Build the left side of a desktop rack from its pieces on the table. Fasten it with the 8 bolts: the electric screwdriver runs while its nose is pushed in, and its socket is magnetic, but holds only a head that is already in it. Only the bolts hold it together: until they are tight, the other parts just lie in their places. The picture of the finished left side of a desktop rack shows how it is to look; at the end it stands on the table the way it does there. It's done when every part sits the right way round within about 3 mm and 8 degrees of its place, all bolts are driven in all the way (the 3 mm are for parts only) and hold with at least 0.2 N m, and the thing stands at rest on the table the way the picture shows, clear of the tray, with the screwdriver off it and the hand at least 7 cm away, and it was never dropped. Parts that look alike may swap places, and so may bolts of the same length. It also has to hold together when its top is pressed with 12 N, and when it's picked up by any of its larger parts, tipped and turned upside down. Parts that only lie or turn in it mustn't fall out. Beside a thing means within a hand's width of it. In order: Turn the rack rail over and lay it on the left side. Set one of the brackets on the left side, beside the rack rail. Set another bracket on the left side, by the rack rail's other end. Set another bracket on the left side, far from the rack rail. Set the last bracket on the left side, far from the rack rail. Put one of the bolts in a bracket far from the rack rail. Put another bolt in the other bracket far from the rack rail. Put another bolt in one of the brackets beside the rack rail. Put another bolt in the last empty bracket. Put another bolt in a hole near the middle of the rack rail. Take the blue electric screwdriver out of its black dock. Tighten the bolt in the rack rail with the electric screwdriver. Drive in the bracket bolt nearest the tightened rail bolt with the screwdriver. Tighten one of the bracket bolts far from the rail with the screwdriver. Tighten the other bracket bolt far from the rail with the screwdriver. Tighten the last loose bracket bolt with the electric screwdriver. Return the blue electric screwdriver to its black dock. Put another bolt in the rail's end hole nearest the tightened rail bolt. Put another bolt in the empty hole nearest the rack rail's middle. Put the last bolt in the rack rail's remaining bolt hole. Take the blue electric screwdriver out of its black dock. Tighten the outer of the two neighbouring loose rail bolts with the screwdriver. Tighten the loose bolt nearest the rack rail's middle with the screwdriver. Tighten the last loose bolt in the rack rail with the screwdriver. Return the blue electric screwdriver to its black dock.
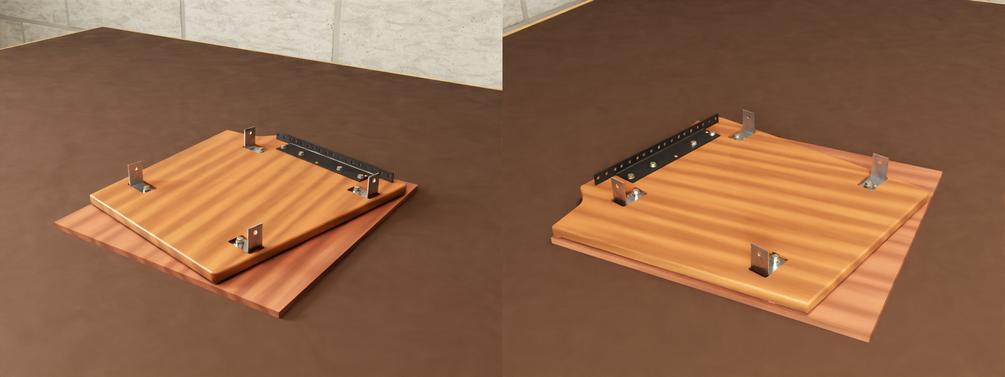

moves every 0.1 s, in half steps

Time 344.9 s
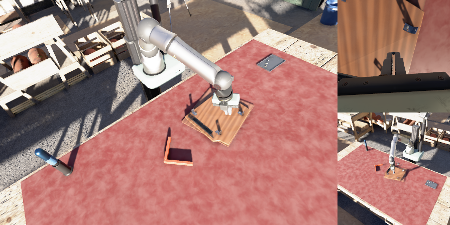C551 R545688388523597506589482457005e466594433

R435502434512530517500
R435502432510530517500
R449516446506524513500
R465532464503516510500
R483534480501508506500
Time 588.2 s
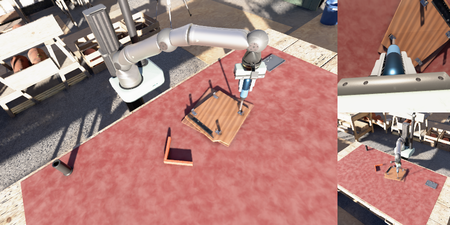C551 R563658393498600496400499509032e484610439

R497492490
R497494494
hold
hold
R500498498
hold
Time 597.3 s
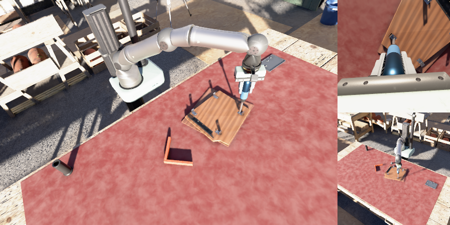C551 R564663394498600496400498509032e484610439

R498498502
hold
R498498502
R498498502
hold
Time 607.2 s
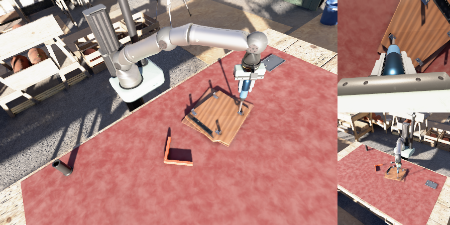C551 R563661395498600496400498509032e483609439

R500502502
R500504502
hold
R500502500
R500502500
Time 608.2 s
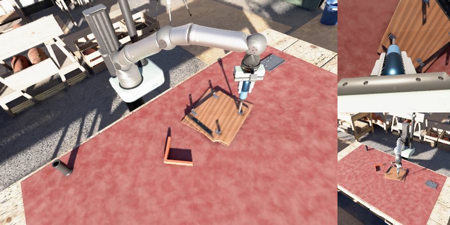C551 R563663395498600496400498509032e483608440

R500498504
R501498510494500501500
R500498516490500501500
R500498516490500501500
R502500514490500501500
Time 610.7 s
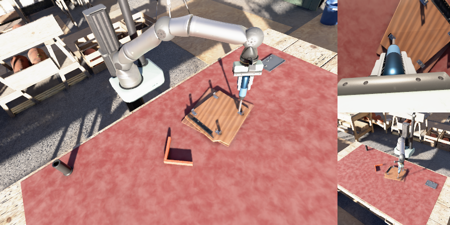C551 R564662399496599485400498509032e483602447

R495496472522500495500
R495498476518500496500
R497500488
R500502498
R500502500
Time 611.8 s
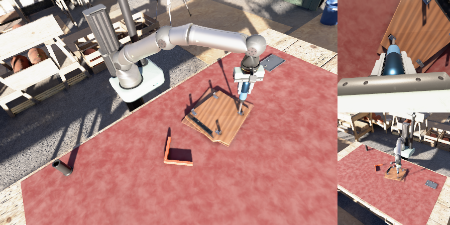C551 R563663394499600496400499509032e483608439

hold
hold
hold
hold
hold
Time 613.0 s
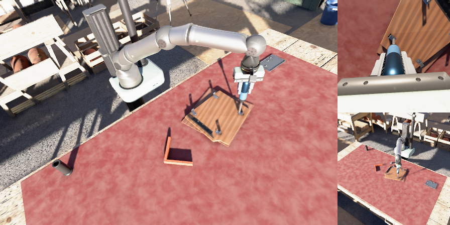C551 R563663394499600496400499509032e483608439

hold
hold
hold
hold
hold
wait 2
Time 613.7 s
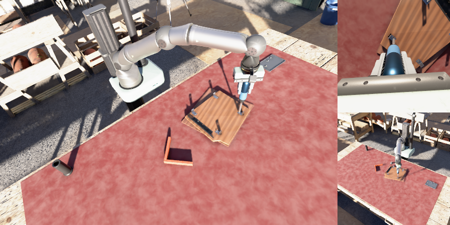C551 R563663394499600496400499509032e483608439

hold
hold
hold
hold
hold
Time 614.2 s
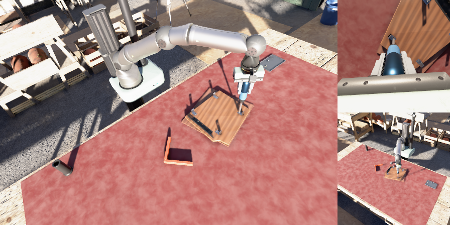C551 R563663394499600496400499509032e483608439

hold
hold
hold
hold
hold
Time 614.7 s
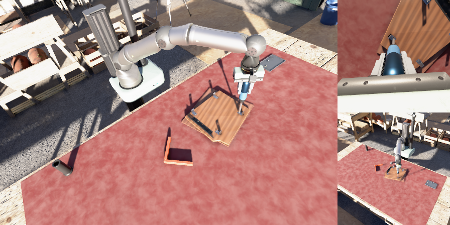C551 R563663394499600496400499509032e483608439

hold
hold
hold
hold
hold
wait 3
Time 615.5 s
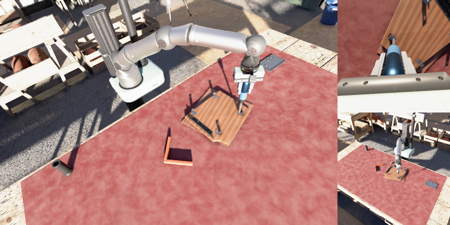C551 R563663394499600496400499509032e483608439

hold
hold
hold
hold
hold
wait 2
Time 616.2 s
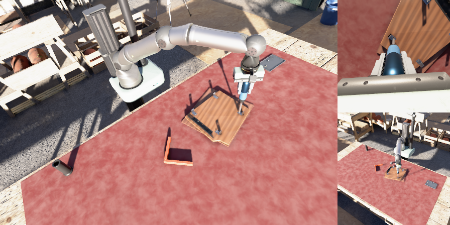C551 R563663394499600496400499509032e483608439

hold
hold
hold
hold
hold
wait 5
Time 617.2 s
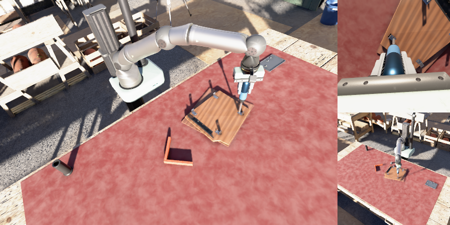C551 R563663394499600496400499509032e483608439

hold
hold
hold
hold
hold
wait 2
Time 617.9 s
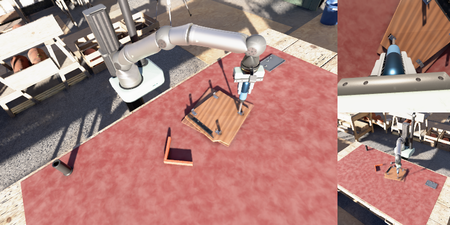C551 R563663394499600496400499509032e483608439

hold
hold
R500502502
R500504502
hold
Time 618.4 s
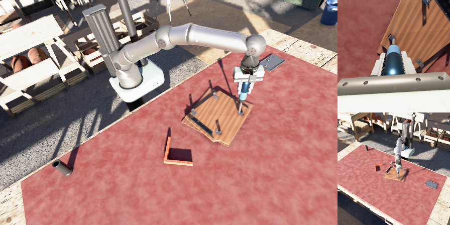C551 R563663394499600496400499509032e483607440

hold
R500504500
R500506502
hold
R500506502
R500508500
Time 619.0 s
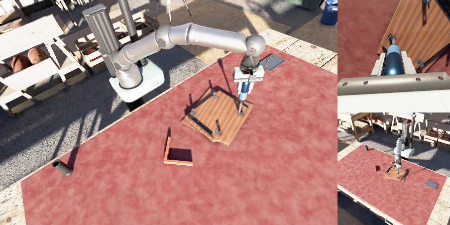C551 R563663394499600495400499509032e483607440

hold
hold
R502508500
hold
hold
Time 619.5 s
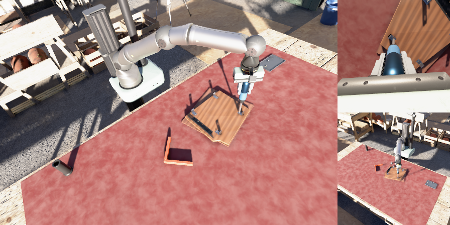C551 R563664394498600496400499509032e483608440

R500508500
hold
R500508500
R500510502
hold
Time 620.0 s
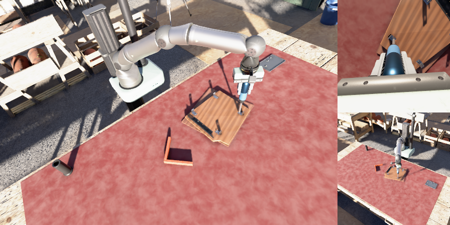C551 R563664394499600496400499509032e483607440

hold
hold
R500510500
hold
hold
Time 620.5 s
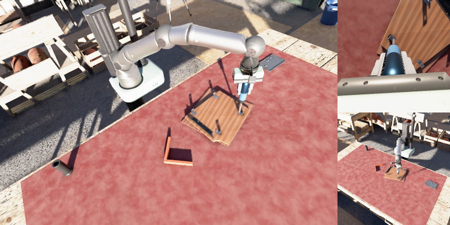C551 R563664394499600496400499509032e483607440

hold
R502510502
hold
hold
R500510500
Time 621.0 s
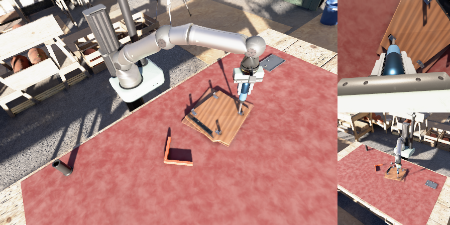C551 R563664394499600495400499509032e483607440

hold
hold
hold
hold
hold
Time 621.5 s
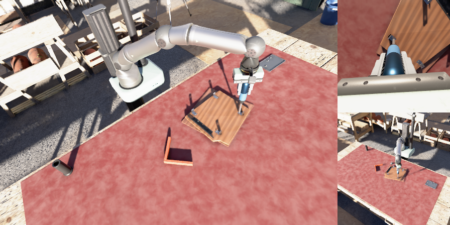C551 R563665394499600496400499509032e483607440

hold
hold
hold
hold
hold
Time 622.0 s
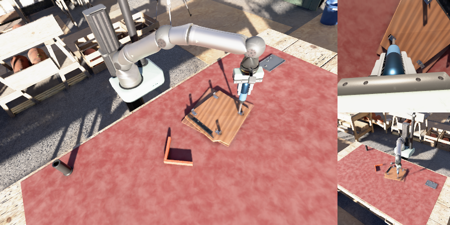C551 R563665394499600496400499509032e483607440

hold
hold
hold
R500508500
R500510500
hold
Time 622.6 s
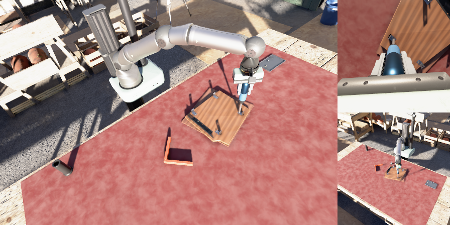C551 R563665394499600496400499509032e483607440

hold
hold
hold
hold
hold
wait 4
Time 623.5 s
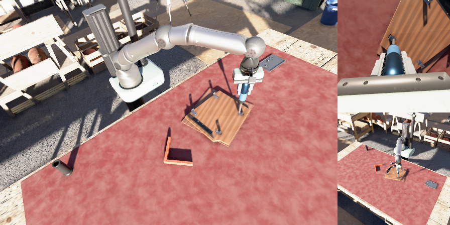C551 R563665394499600496400499509032e483607440

hold
hold
hold
hold
hold
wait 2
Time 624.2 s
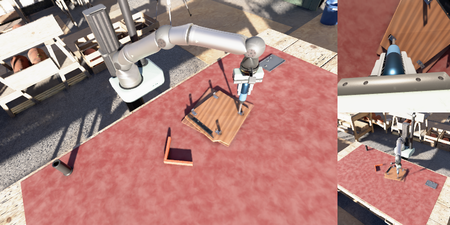C551 R563665394499600496400499509032e483607440

hold
hold
hold
hold
hold
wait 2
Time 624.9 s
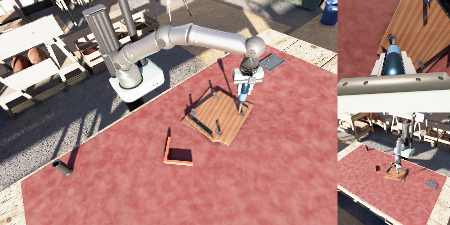C551 R563665394499600496400499509032e483607440

hold
hold
hold
hold
hold
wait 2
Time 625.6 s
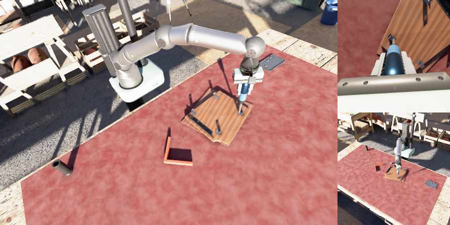C551 R563665394499600496400499509032e483607440

hold
hold
hold
hold
hold
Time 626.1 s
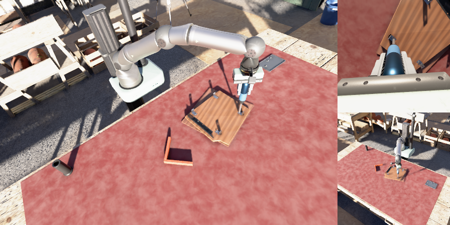C551 R563665394499600496400499509032e483607440

hold
hold
hold
hold
R498506498502500500500
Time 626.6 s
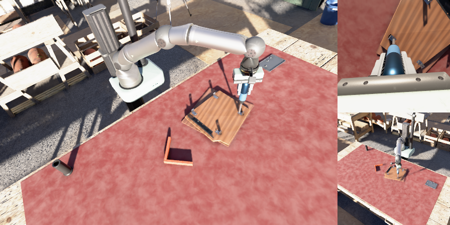C551 R563665394499600496400499509032e483607440

R493502495505500495500
R487500490507500491500
R480502488508500487500
R478504487510500485500
R480502484510500487500
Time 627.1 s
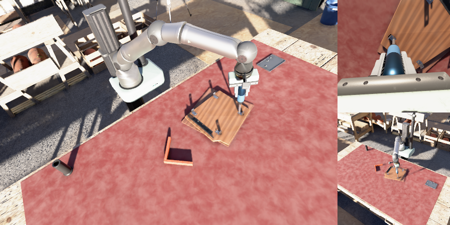C551 R559665392510599503401509509032e475599437

R482504486510500487500
R482506486510500487500
R480506486510500487500
R480506488510500487500
R480506488508500485500
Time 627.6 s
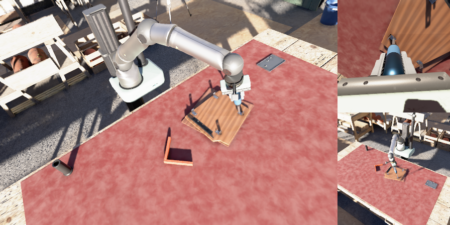C551 R554666388524596514403523511032e465593431

R483506490508500487500
R484504488509500489500
R482496488507500491500
R485480490505500493500
R489458495
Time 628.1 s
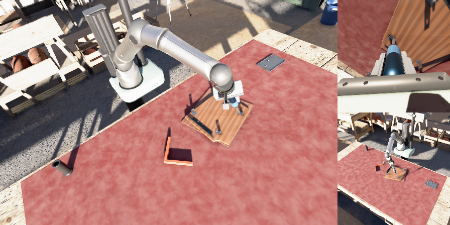C551 R550665385535592521406532513032e458591427

R489450491496494502500
R475458479483478508500
R463474464475464511500
R459486459472458516500
R458496455472454518500
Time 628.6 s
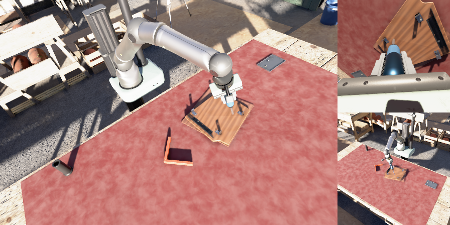C551 R542656378523597512404524486032e458590428

R460498457474452519500
R461498459478456521500
R468498468482464518500
R475498477486470514500
R484500484491480509500
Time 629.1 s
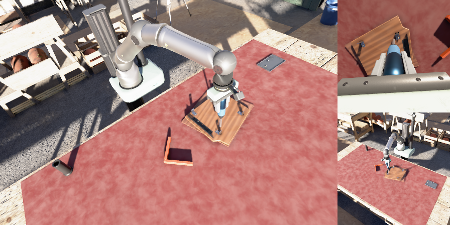C551 R533656369504600498415502447032e461592428

R491500491497490506500
R498504496
R500506500498498500500
R500502500
R500498500500500500500
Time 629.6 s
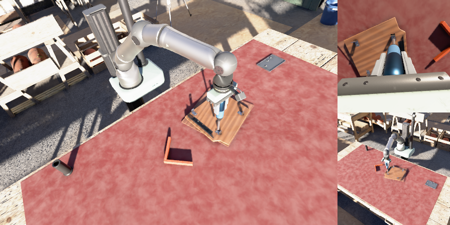C551 R532657368501600495418498443032e461593427

hold
hold
hold
hold
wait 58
R496504502
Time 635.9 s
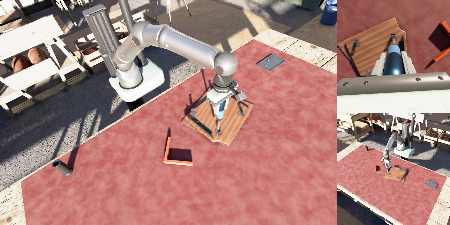C551 R532657367501600496418499443032e461593427

R491512505
R493514505e490494497
R496512502
R498510502
R498504502
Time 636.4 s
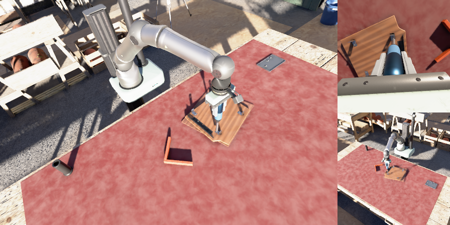C551 R531661368501600496418499443032e460592427

R498502500
R500504500
hold
R500502500
hold
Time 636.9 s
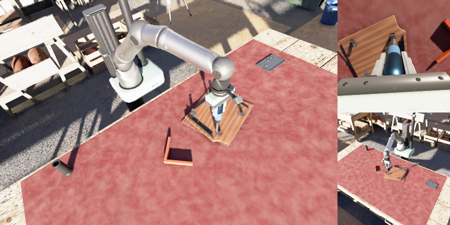C551 R531663368501600496418499443032e460592427

R500500498
hold
R498498500
hold
R498498498
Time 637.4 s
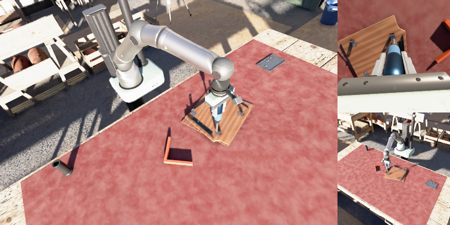C551 R531663368501600496418499443032e459592427

R495500493504500498500
R491500489507500493500
R486500488509500491500
R486500488509500491500
R488502485511500493500
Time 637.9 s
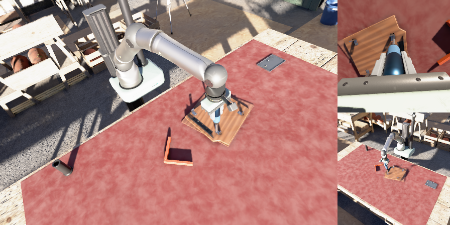C551 R528663365509599504418510444032e456592423

R490502485511500493500
R490502487509500493500
R490502487509500491500
R490504487509500491500
R488504485511500491500
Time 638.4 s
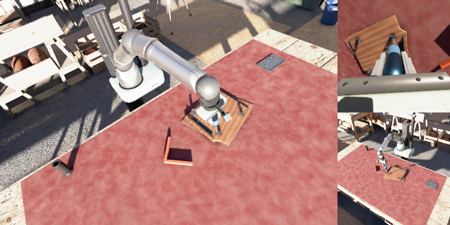C551 R526664362518597515420523445032e452595417

R491504489509500493500
R493502491505500495500
R495500495
hold
R498498498500500500500
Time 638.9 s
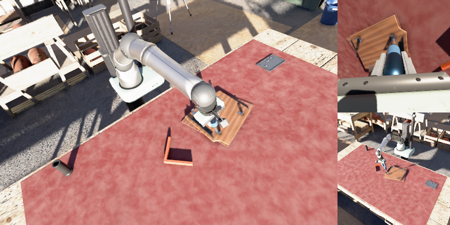C551 R524665360521596519420528446032e450597414

R500498500498500500500
R505494507493500505500
R512488515485500512500
R516488518484500514500
R516492518484500514500
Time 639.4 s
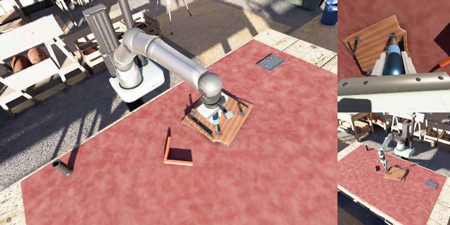C551 R527663364513599510419517444032e453595419

R516496518485500512500
R517494520483500512500
R517494520484500514500
R517498520486500514500
R510500513491500507500
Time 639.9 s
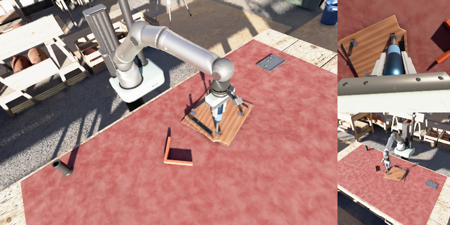C551 R531663369501600496418499443032e459592426

R503500506
R500500500
R500502500
hold
hold
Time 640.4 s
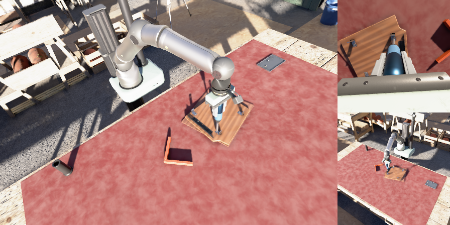C551 R531663369501600495418498443032e460592427

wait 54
R500504502
R500506502
R500506502
hold
R500508502
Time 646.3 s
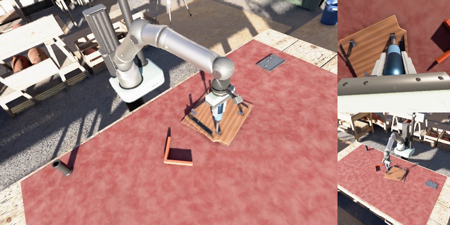C551 R531663369501600495418498443032e460592428

hold
R500508502
hold
hold
hold
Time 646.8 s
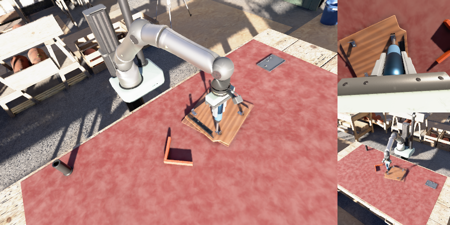C551 R531664369501600495418498443032e460592428

R500508502
hold
R500510502
hold
hold
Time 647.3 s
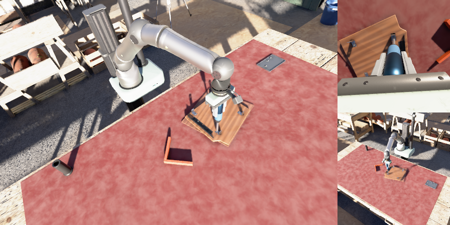C551 R531664369502600495418498443032e460592428

hold
R500508500
R502508500
R502510500
R500510500
